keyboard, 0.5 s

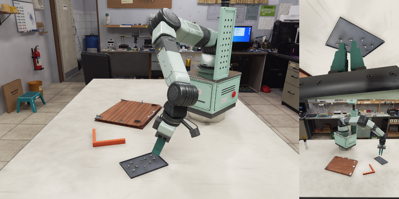R 30 425 690, -33 94 10, -30 0 -95, 12. Camera 487, 0 33 94, 100 -1 0

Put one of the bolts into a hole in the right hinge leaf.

> a29 r2 w1 q4
